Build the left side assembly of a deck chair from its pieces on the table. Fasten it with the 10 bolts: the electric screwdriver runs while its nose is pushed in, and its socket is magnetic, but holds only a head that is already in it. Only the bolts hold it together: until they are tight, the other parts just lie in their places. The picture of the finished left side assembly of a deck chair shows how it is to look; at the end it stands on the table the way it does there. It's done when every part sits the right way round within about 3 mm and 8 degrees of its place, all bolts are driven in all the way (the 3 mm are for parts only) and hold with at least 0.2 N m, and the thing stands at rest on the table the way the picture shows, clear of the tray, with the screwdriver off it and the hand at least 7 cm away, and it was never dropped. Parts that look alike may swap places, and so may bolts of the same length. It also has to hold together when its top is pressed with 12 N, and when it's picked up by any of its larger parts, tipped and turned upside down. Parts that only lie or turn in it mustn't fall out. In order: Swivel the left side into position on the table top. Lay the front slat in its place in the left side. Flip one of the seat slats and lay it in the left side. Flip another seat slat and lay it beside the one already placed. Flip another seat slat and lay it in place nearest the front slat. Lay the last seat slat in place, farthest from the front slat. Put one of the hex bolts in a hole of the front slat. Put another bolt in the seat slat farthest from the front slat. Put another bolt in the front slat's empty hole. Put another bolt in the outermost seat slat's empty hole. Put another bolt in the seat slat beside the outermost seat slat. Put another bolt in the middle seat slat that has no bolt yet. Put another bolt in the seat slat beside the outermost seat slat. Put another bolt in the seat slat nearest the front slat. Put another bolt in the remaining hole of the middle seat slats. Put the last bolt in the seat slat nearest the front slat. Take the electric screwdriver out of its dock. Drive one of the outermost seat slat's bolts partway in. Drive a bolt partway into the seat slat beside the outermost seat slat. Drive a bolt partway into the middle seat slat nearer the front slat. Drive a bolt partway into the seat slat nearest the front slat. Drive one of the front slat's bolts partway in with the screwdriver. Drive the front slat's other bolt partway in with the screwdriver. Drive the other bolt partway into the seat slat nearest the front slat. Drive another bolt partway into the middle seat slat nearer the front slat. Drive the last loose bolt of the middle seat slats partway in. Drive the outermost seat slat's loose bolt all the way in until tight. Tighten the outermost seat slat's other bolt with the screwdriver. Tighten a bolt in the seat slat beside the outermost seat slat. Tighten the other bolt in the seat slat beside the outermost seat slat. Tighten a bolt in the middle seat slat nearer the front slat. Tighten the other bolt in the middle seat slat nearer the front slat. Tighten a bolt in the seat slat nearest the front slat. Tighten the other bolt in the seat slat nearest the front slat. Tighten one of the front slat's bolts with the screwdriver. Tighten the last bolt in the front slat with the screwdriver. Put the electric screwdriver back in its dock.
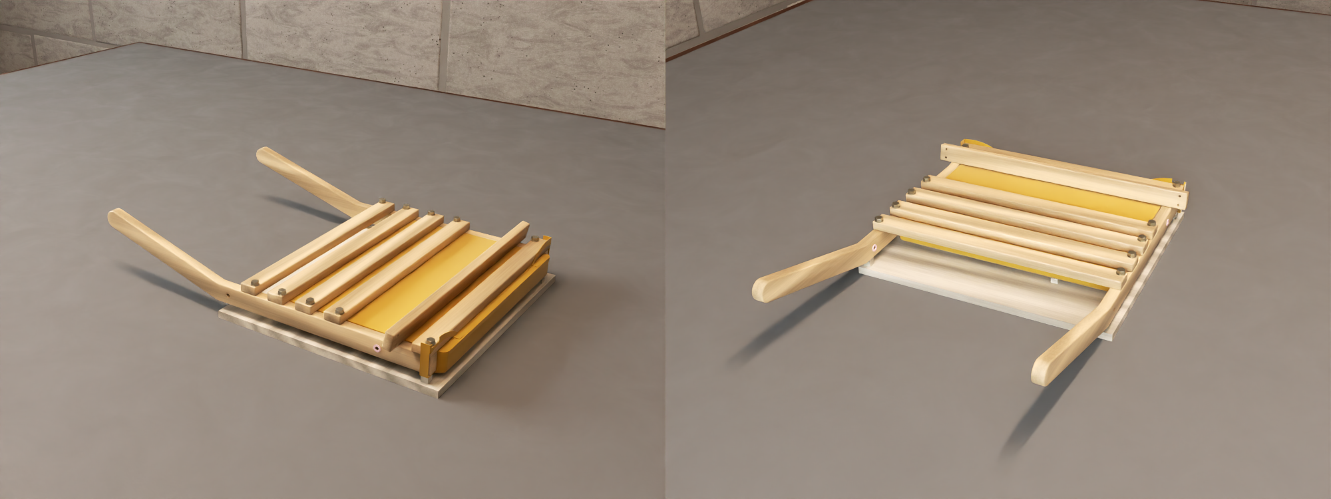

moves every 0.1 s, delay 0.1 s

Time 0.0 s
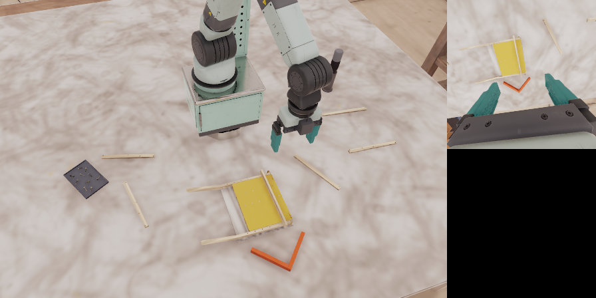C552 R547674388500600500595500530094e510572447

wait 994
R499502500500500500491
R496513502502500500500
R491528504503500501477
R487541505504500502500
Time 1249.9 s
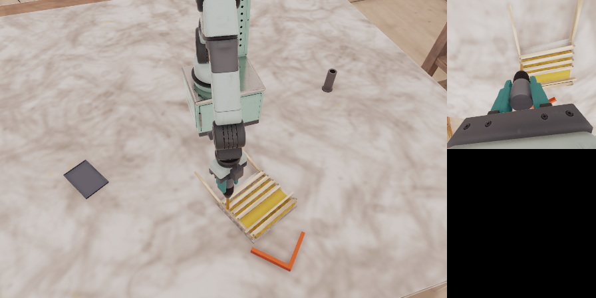C552 R503707375500600502576499565036e496583423

R501496501
R502497501
hold
hold
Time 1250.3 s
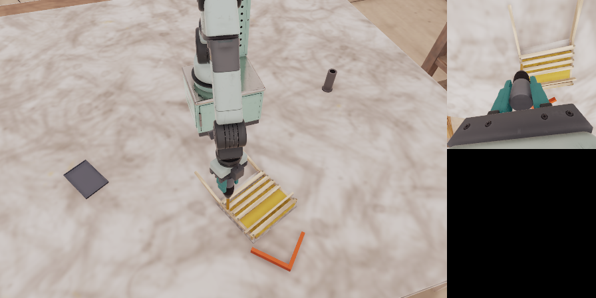C552 R504707375499600501576500565036e497583424

hold
hold
hold
hold
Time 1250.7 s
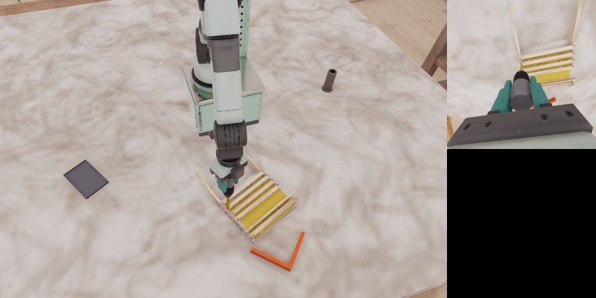C552 R504707375499600501576500565036e497583424

hold
hold
R499498499
R498501498
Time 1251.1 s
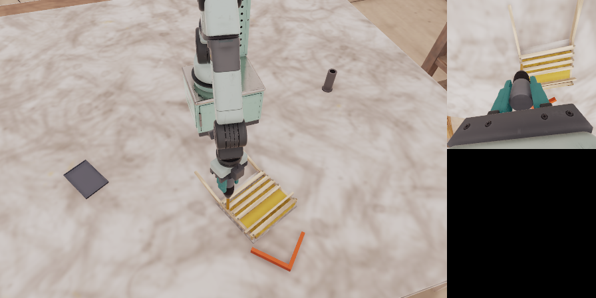C552 R504707375499600501576500565036e497583424

R497506498
R498505500
R501498502
R502496502
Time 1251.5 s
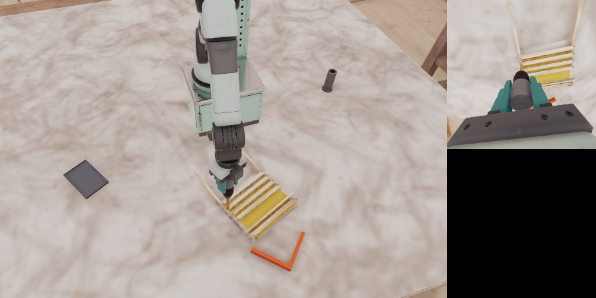C552 R503707375500600501576499565036e496584423

R501498501
hold
hold
hold
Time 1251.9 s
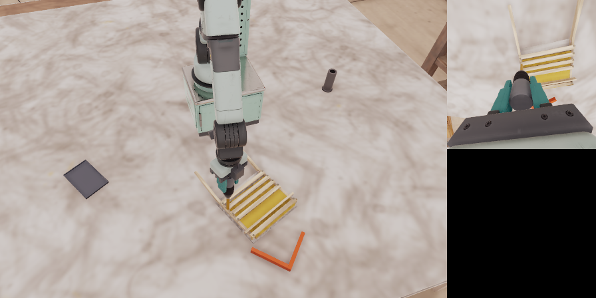C552 R504707375499600501576500565036e497583424

hold
hold
hold
hold
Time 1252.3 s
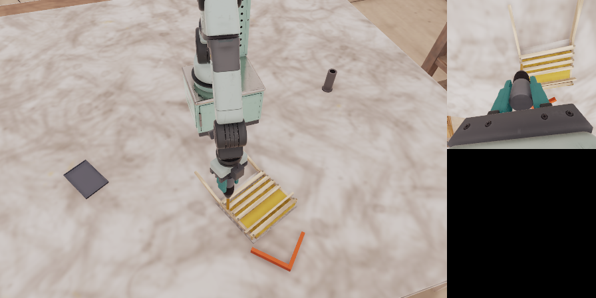C552 R504707375499600501576500565036e497583424

hold
R499499499
R498503498
R497506498
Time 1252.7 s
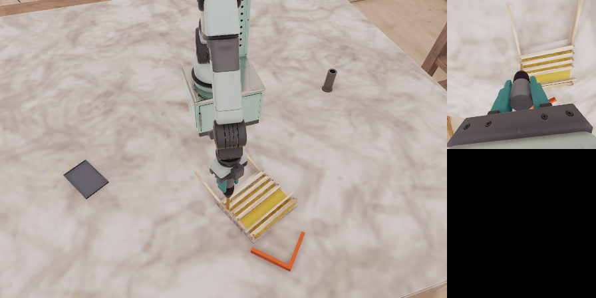C552 R503707375500600501576499565036e496583423

R499503499
R501497501
R501496502
hold
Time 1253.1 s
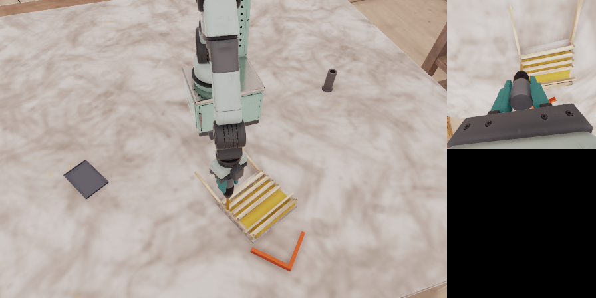C552 R504707375500600501576500565036e496583424

hold
hold
hold
hold
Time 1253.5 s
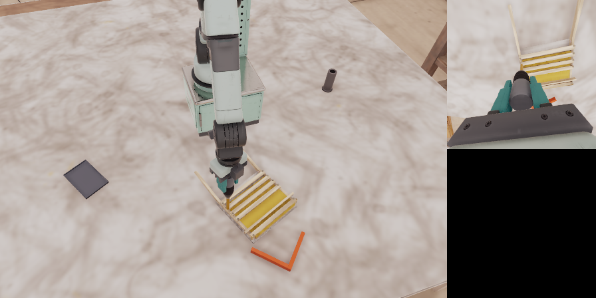C552 R504707375500600501576500565036e497583424

hold
hold
hold
R499499499
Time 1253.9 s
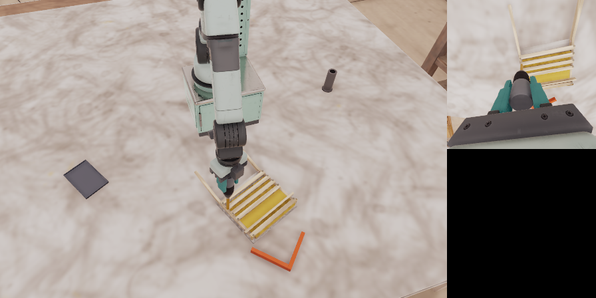C552 R504707375500600501576500565036e497583424

R498502498
R497507498
R498505499
R500498501
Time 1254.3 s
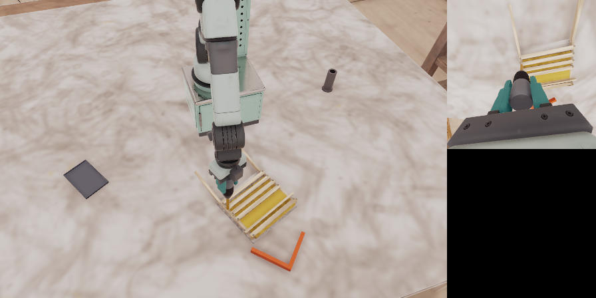C552 R503707375500600502576499565036e496584423

R501496501
hold
hold
hold
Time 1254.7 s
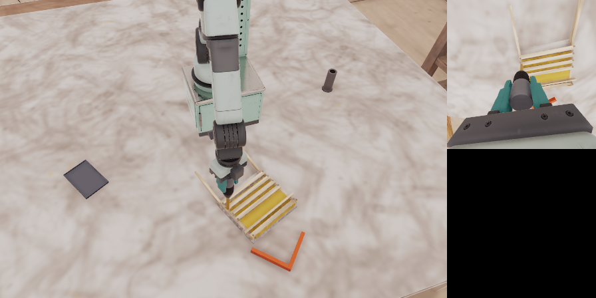C552 R503707375500600501576499565036e496583424

hold
hold
hold
hold
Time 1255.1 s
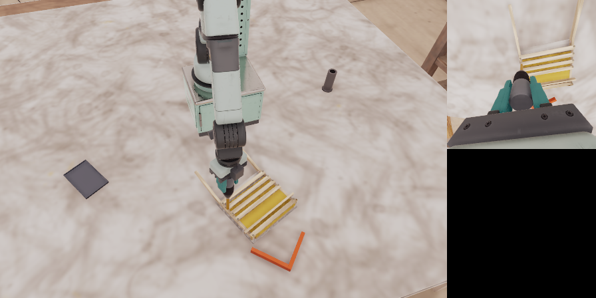C552 R503707375500600501576499565036e496583424

hold
R499499500
R498501499
R497505498
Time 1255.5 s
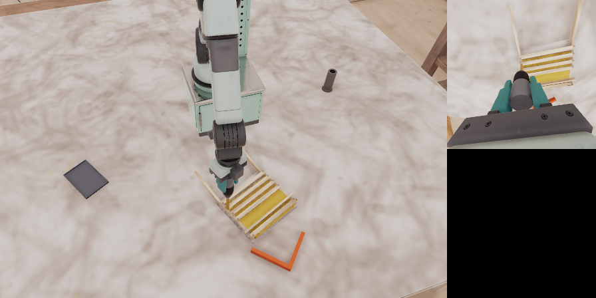C552 R503707375500600501576499565036e496583424

R497507498
R499501500
R501496501
R501497501
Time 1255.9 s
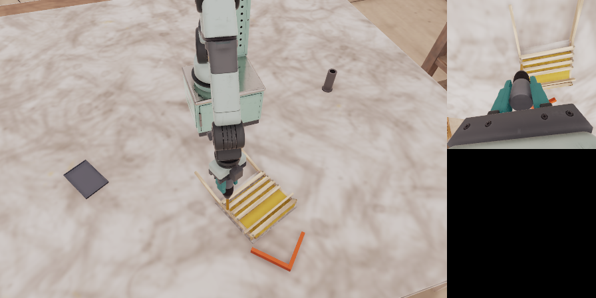C552 R503707375500600501576499565036e496583423

hold
hold
hold
hold
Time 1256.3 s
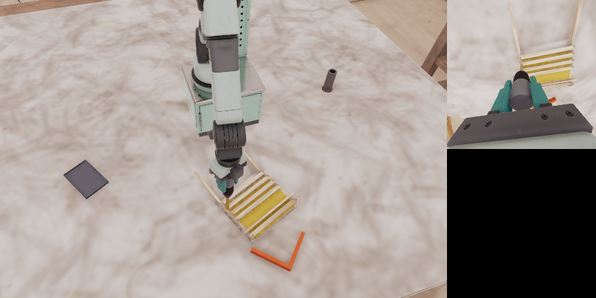C552 R503707375500600501576500565036e496583424

hold
hold
hold
hold
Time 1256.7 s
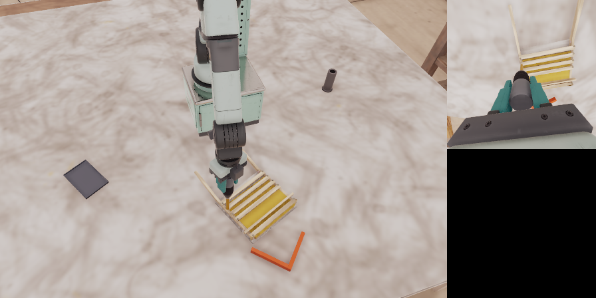C552 R503707375500600501576500565036e496583424

R499499499
R498503498
R497507498
R499505499
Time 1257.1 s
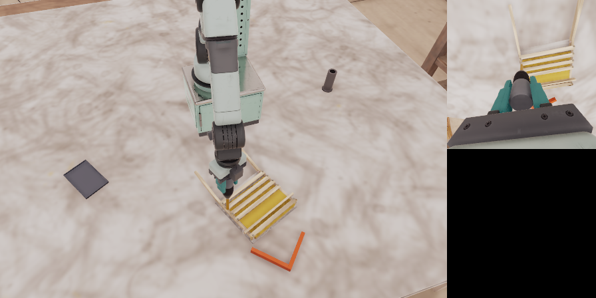C552 R503707375500600502576499565036e496583423

R501498501
R501497502
R500499501
R500499500
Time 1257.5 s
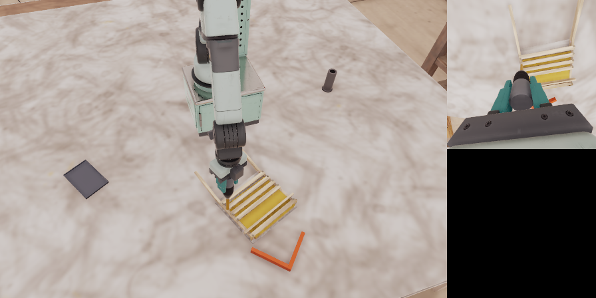C552 R503707375500600501576500565036e496583424

hold
hold
hold
hold
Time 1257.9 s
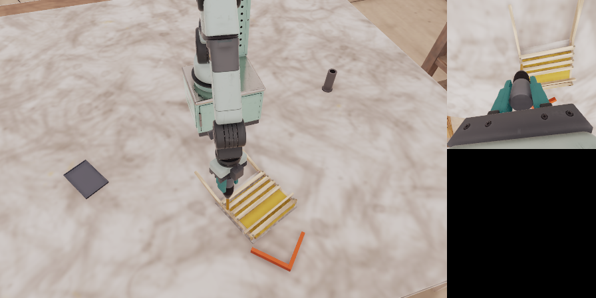C552 R503707375500600501576500565036e496583424

hold
hold
R499500499
R498501498
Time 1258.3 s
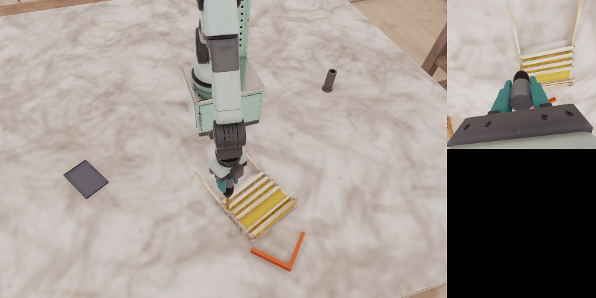C552 R503707375500600501576500565036e496583424

R497506497
hold
R500500500
R502496501
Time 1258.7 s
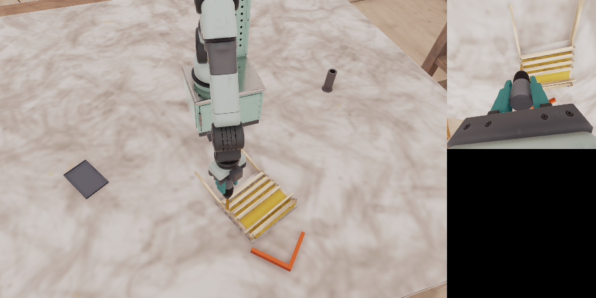C552 R503707375500600502576498565036e496584423

hold
hold
R500499500
hold
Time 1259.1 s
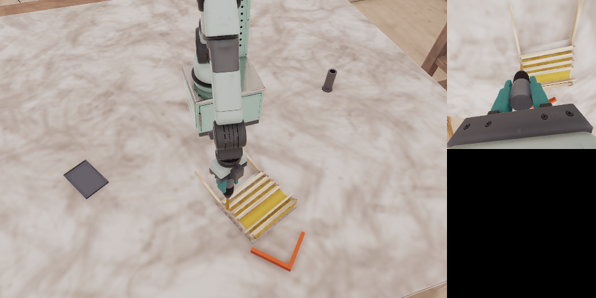C552 R503707375500600501576500565036e497583424

hold
hold
hold
hold
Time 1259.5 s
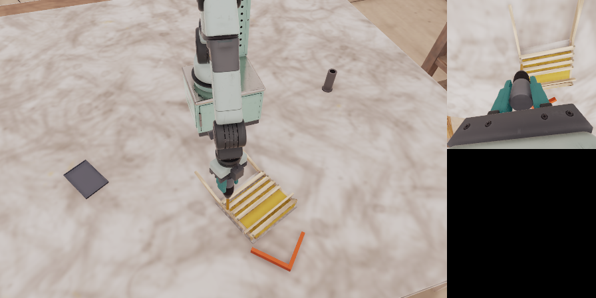C552 R503707375500600501576500565036e497583424

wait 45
R500498500
R501497499
R504496496502500502500
R506497493505500504500
